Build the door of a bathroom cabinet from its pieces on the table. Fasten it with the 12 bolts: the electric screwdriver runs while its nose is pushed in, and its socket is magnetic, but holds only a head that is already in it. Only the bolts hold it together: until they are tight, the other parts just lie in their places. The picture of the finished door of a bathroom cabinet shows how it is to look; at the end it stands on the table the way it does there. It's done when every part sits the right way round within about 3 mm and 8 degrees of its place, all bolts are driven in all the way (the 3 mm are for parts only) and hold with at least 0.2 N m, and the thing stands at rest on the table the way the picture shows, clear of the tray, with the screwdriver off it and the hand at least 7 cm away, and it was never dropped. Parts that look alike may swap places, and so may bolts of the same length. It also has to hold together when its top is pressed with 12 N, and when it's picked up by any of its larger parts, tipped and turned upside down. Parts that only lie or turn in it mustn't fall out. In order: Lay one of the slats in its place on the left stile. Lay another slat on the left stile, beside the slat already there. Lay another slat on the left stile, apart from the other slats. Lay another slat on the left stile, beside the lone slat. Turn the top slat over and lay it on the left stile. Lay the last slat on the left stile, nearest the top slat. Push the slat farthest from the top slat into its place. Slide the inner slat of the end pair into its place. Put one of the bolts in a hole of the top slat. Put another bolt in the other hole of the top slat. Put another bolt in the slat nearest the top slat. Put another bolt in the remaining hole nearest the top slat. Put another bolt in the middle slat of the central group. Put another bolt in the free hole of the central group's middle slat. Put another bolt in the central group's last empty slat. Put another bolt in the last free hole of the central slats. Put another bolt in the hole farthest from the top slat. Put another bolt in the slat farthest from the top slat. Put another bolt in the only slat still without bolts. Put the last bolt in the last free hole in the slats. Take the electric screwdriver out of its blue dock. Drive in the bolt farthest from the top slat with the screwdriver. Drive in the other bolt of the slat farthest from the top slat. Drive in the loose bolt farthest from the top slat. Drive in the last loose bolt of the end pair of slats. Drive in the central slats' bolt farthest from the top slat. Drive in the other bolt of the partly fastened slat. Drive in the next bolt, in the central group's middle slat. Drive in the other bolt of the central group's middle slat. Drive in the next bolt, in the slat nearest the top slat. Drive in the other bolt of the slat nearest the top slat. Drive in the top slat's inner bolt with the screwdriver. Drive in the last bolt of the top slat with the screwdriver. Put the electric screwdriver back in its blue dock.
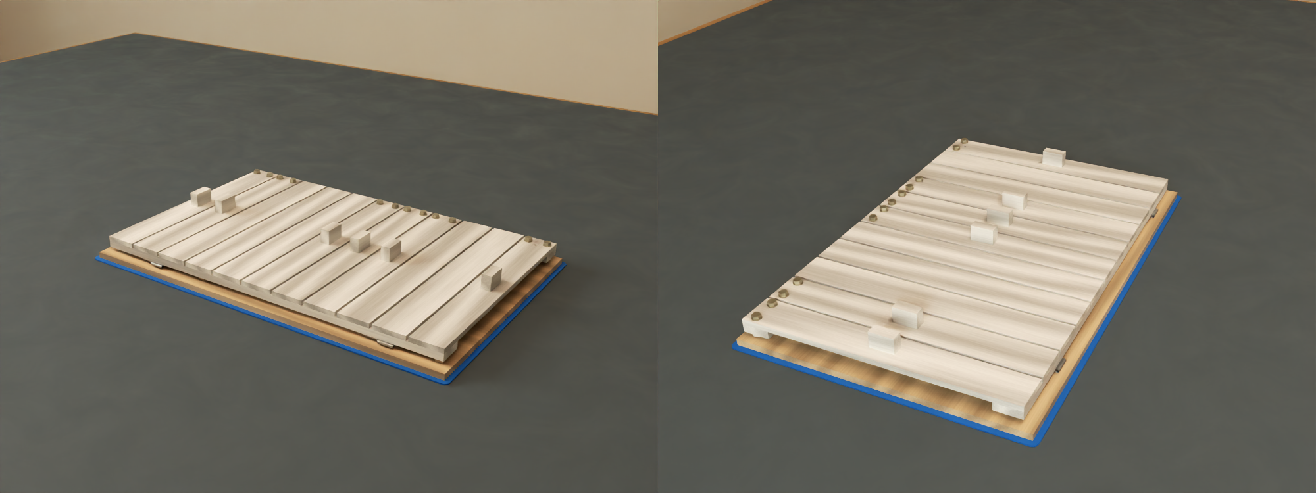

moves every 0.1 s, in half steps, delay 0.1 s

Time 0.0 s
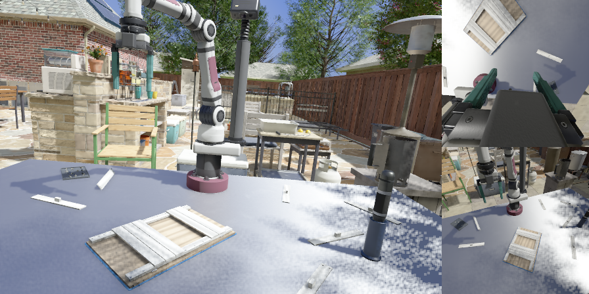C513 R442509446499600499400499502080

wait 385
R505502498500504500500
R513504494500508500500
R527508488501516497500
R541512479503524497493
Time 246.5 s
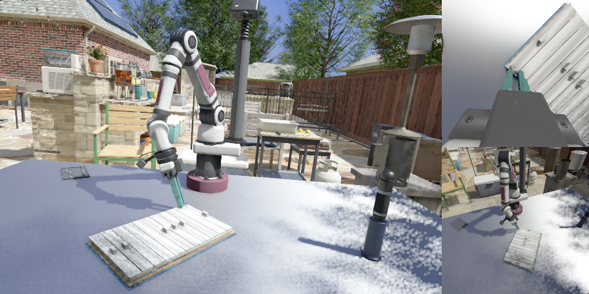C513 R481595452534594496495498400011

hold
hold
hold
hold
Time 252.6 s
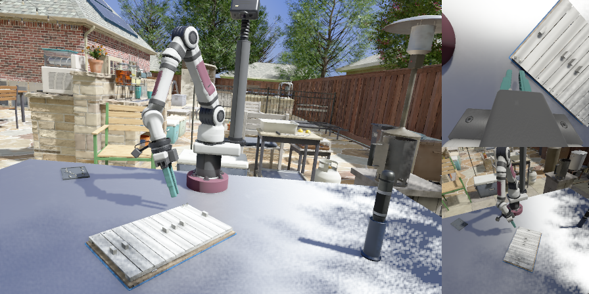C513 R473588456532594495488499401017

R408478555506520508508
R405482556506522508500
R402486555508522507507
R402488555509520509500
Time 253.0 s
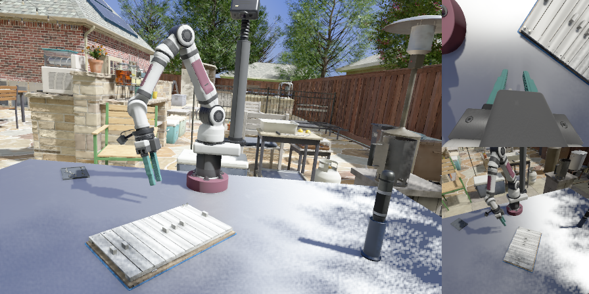C513 R455583467528596492474500403033

R402490555509520509508
R401494558507522510500
R399496559507522510507
R401498558507520510500
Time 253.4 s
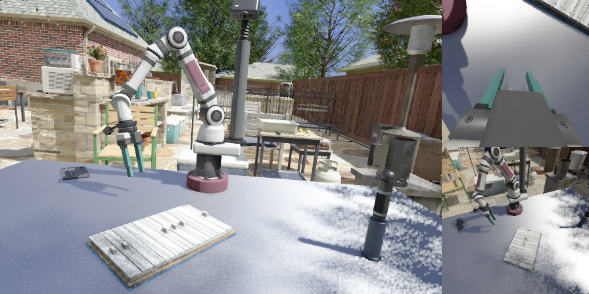C513 R435581478522597492460502408048

R403500557508520507508
R401504558506522508500
R401508558507522510500
R401512558507522510500
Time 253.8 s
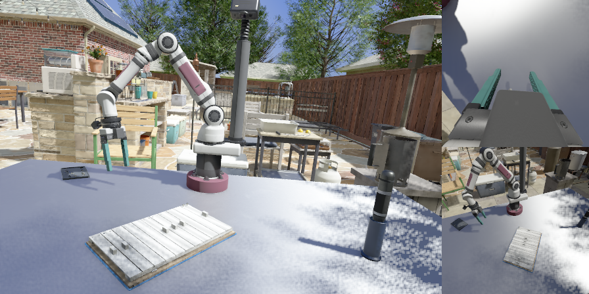C513 R415581489517598493447503415063

R401514558507520510500
R403516557506520508500
R403520557506522508500
R405524556507522510500
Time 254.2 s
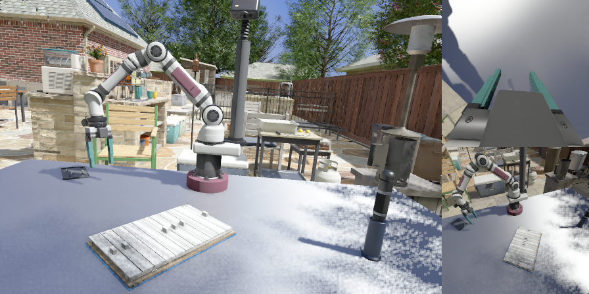C513 R395583501511599494435503424063

R405526556507522510500
R406528554505520511500
R406530554505520511500
R415530549504518509500
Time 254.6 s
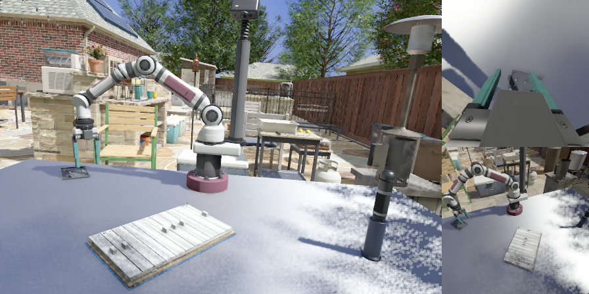C513 R376588512506600496424502435063

R428530544506516508500
R445524534503512507500
R463518521502508505500
R481508511
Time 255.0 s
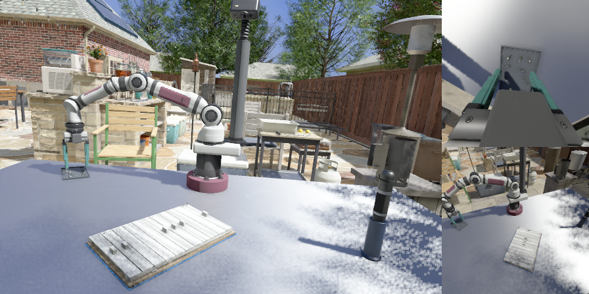C513 R362594521502600499417501444063

hold
hold
hold
hold
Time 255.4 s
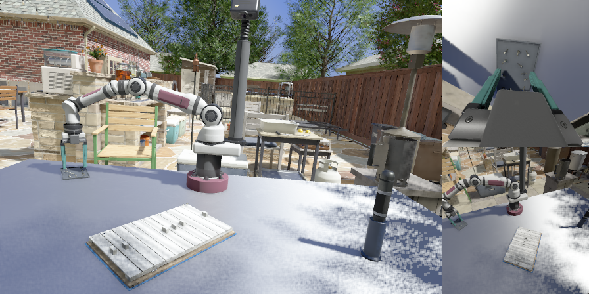C513 R360595522500600499416500445063

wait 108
R500502500
R500504500
R498508501
R497514499
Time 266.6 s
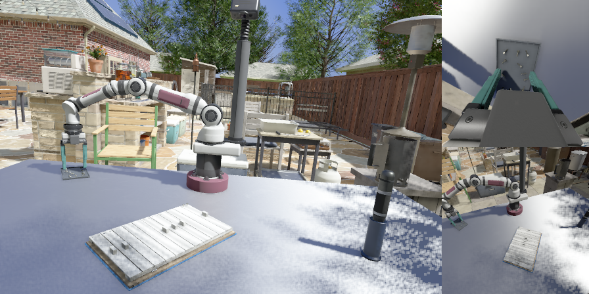C513 R360595522500600499416500445063

R499520498501502502500
R501522497
R500522500
R500516500
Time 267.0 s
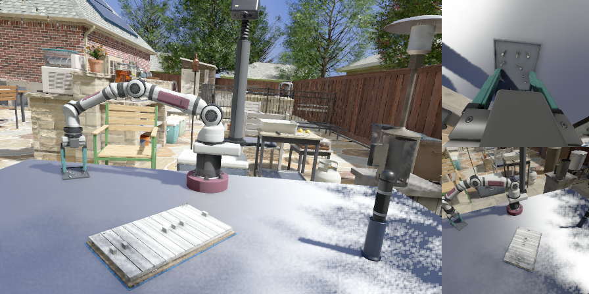C513 R359599522500600500416499446063

R500510500
R500506500
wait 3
R500506500500500500508
hold
hold
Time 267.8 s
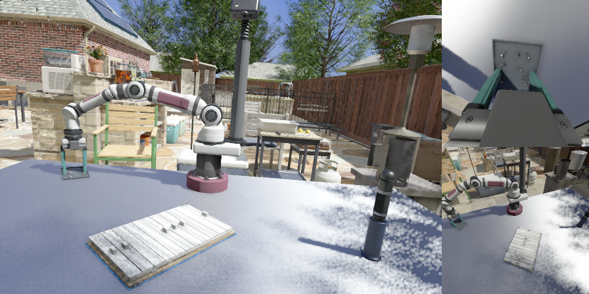C513 R359600522500600500416500446063

hold
R498506501500500500512
hold
R500502500
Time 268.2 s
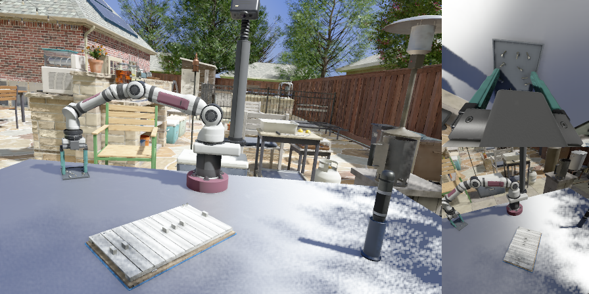C513 R359600522500600499416500446070

R500500500
R500496500
R498494501
R498490501
R498486501
R500482500
hold
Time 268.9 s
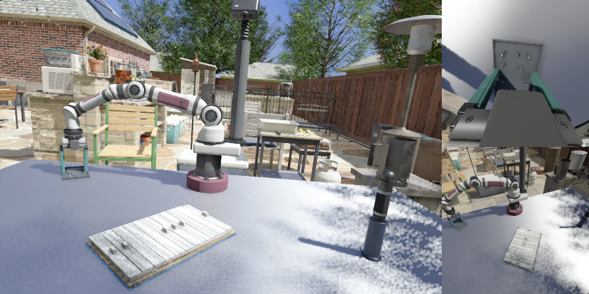C513 R359600522500600499416500446071

hold
hold
R498494501
hold
hold
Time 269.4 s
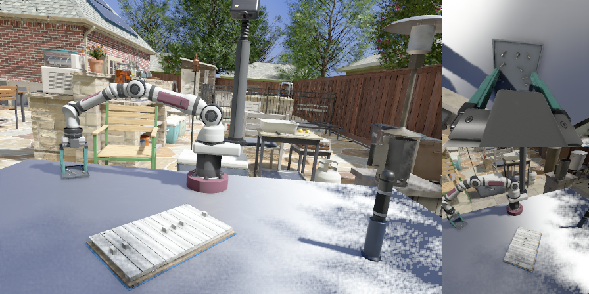C513 R359599522500600499416500446071

R501494497
R505492496500498500500
R511490491500496500500
R521488484500492500500
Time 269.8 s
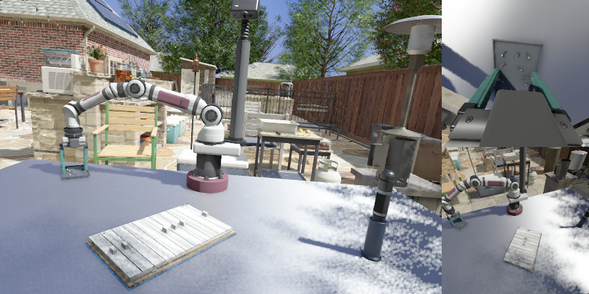C513 R360598521500600499416500445071

R530486478500488500500
R540484471500484500500
R548482465500482500500
R558480458500478500500
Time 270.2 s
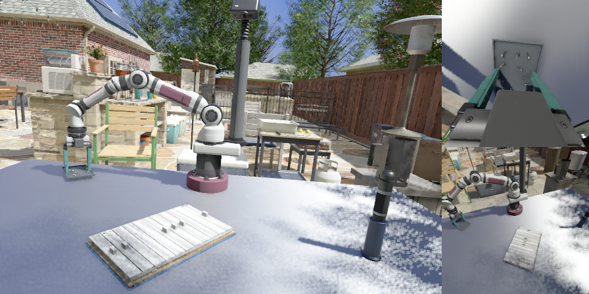C513 R367597516500600499422499438071

R564480453500474500500
R568480452499474498500
R569484449501474497500
R571486448501474497500
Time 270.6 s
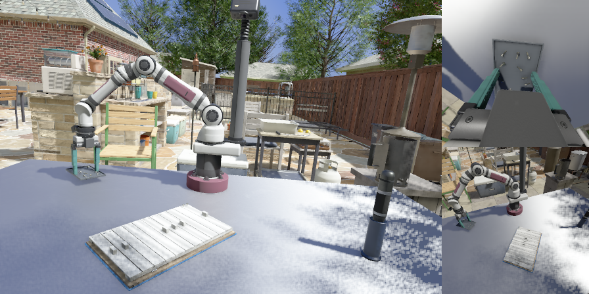C513 R380594507499600499434499425071

R571490448499472498500
R571492448499472498500
R573494447499474498500
R571494448501474497500
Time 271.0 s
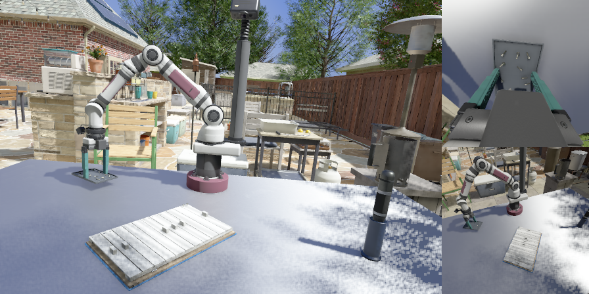C513 R394593496499600499450499413071

R571496448501474497500
R571498448499472498500
R571500448499472498500
R571500448499472498500
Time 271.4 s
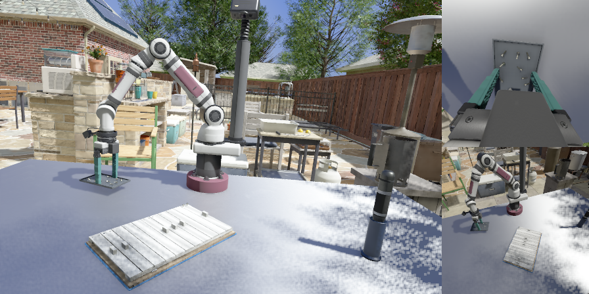C513 R409593486499600499468499405071

R569502449499474498500
R567506450499474498500
R567510450501474497500
R563510454499476498500
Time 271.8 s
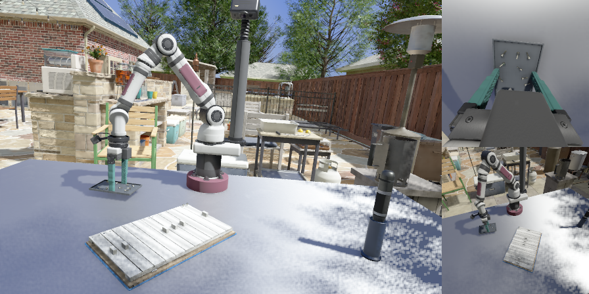C513 R423595476500600499486499401071

R556510459499478498500
R544510467500484500500
R536512473500486500500
R527510481499490498500
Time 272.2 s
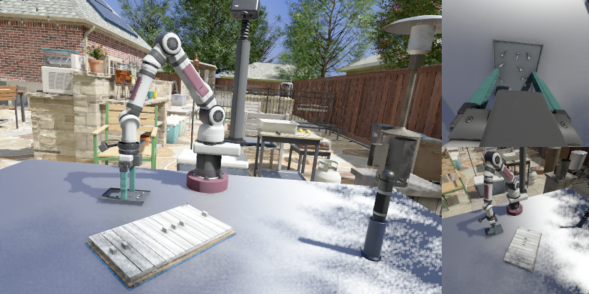C513 R434598468500600499500499400071

R518508487499494498500
R508506494
R503504497
R500502500
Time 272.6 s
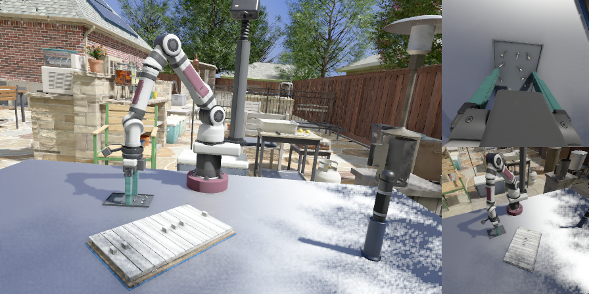C513 R437600466500600499504499400071

hold
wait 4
R500502500500500500490
R500502500500500500490
hold
